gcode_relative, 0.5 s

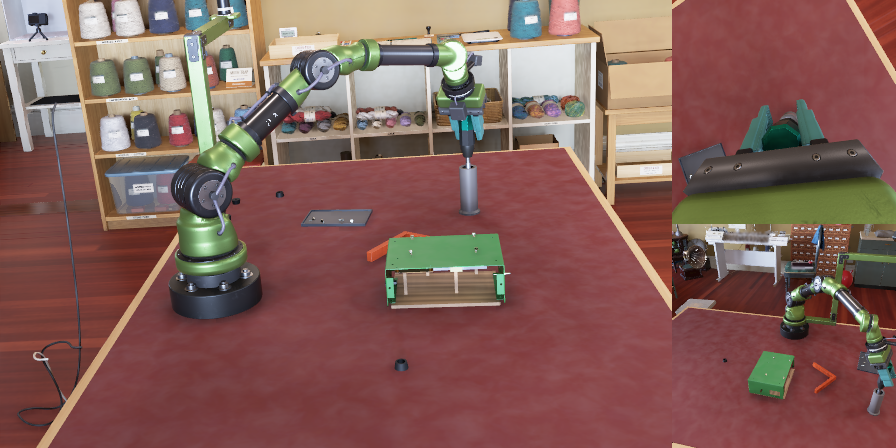R 505 427 181, 17 47 -86, 94 -34 1, 36. Camera 380 -1506 680, -9 94 -34, 99 7 -8

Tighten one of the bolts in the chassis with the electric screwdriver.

G91 G1 X3.9 Y-32.4 Z69.8 A-0.2 B0.0 C1.8 S26.0
